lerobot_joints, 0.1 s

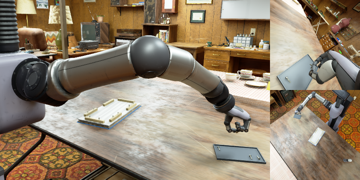R joints 153 66 1 86 74 40 -104, 509 -520 74, 12 2 -99, 63 -77 6, 0, tips 15 34 90, 16 45 91, 6 37 59, -8 34 53. Torso joints 653. Base. Camera -304 -733 438, 76 59 -27, 62 -79 1
{"j1.pos": 152.7, "j2.pos": 65.8, "j3.pos": 1.0, "j4.pos": 86.3, "j5.pos": 74.3, "j6.pos": 39.6, "j7.pos": -104.3, "grip.pos": 0, "thumb_x.pos": 14.7, "thumb_y.pos": 33.6, "thumb_z.pos": 89.8, "index_x.pos": 15.8, "index_y.pos": 44.7, "index_z.pos": 91.3, "middle_x.pos": 5.7, "middle_y.pos": 36.7, "middle_z.pos": 59.4, "ring_x.pos": -8.0, "ring_y.pos": 34.1, "ring_z.pos": 52.7, "t1.pos": 653.2, "forward.pos": 0.0, "left.pos": 0.0, "turn_left.pos": 0.0}

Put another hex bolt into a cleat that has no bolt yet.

{"j1.pos": 152.4, "j2.pos": 61.5, "j3.pos": 2.5, "j4.pos": 92.3, "j5.pos": 74.9, "j6.pos": 40.1, "j7.pos": -109.7, "grip.pos": 1, "thumb_x.pos": 14.8, "thumb_y.pos": 33.8, "thumb_z.pos": 89.8, "index_x.pos": 15.7, "index_y.pos": 43.3, "index_z.pos": 91.6, "middle_x.pos": 5.7, "middle_y.pos": 36.7, "middle_z.pos": 59.3, "ring_x.pos": -8.0, "ring_y.pos": 34.1, "ring_z.pos": 52.6, "t1.pos": 653.2, "forward.pos": 0.0, "left.pos": 0.0, "turn_left.pos": 0.0}
